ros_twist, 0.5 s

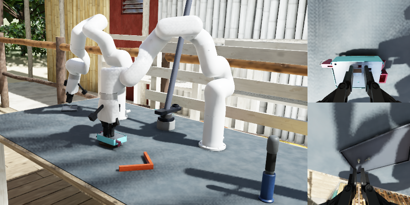R 124 -735 54, 12 -23 -97, 88 48 0, 9. L 409 -3 73, 0 0 -100, 3 -100 0, 24. Camera 1287 1016 518, -74 -64 -22, -66 75 4

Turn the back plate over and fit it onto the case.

right_twist: {linear: {x: 0.000, y: 0.000, z: 0.000}, angular: {x: 0.00, y: 0.00, z: 0.00}}
right_gripper: {position: 0.009}
left_twist: {linear: {x: 0.000, y: 0.000, z: 0.000}, angular: {x: 0.00, y: 0.00, z: 0.00}}
left_gripper: {position: 0.024}
